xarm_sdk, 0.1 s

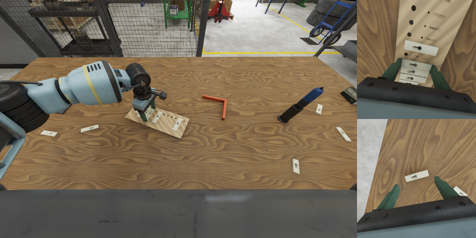R 289 -770 816, 3 3 -100, 76 65 4, 88. L 563 143 784, 1 2 -100, -92 39 0, 72. Base. Head 0 55. Camera 203 0 1247, 57 0 -82, 0 -100 0
right.set_servo_cartesian([288.5, -769.6, 815.8, 177.6, -0.1, 130.3])
right.set_gripper_position(682)
left.set_servo_cartesian([563.5, 143.5, 783.6, -179.9, 1.0, -113.1])
left.set_gripper_position(553)
base.move(0.0, 0.0, 0.0)
head.move(-0.1, 54.9)

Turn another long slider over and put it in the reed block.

right.set_servo_cartesian([289.0, -769.5, 815.6, 177.6, -0.1, 130.3])
left.set_servo_cartesian([565.4, 143.5, 785.1, -179.4, 1.1, -113.0])
left.set_gripper_position(523)
